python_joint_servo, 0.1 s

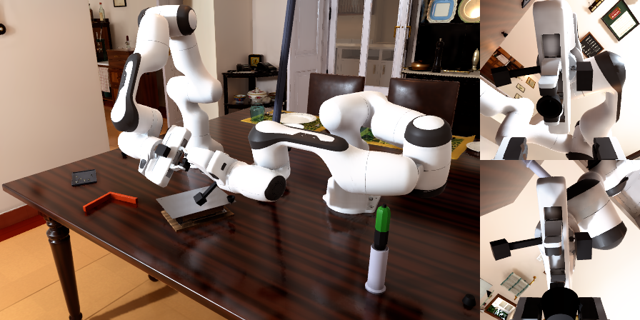R joints 13 17 9 138 104 77 -108, 465 -8 209, -5 100 -6, -66 1 75, 26. L joints 109 -95 -105 147 -2 14 31, 478 65 213, -2 -100 -1, 71 -2 71, 47. Camera 1250 854 632, -73 -59 -35, -63 78 -2
right.servo_j([0.221, 0.292, 0.154, 2.412, 1.818, 1.347, -1.881])
right.gripper.move(0.026)
left.servo_j([1.902, -1.664, -1.840, 2.570, -0.043, 0.242, 0.542])
left.gripper.move(0.047)

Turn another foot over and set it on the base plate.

right.servo_j([0.207, 0.324, 0.152, 2.395, 1.875, 1.382, -1.966])
right.gripper.move(0.023)
left.servo_j([1.908, -1.672, -1.841, 2.574, -0.013, 0.216, 0.511])
left.gripper.move(0.044)
